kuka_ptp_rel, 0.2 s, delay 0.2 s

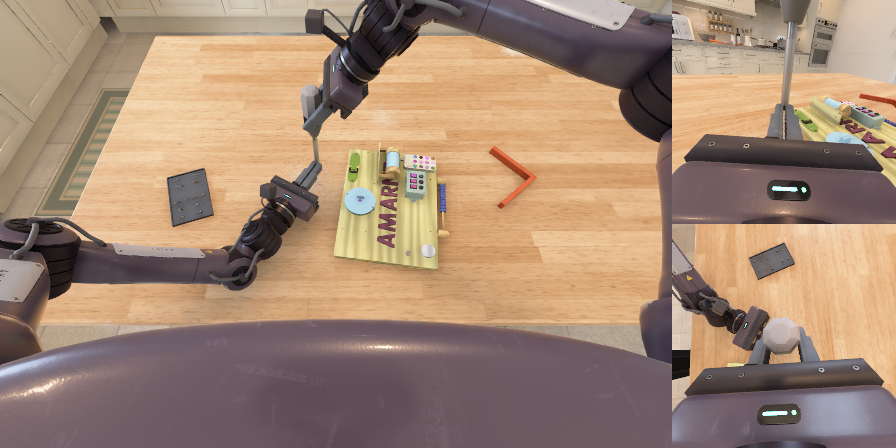R joints 93 24 -92 79 -57 22 62, 565 47 224, 1 60 -80, 100 0 1, 34. L joints 49 37 -113 89 59 -12 -121, 558 48 79, 86 -50 0, -50 -86 0, 3. Torso joints 702. Base. Head 0 62. Camera 121 1 634, 47 0 -89, 0 -100 0

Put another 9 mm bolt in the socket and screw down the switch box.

R: GRIP(24.3)
L: GRIP(16.6)
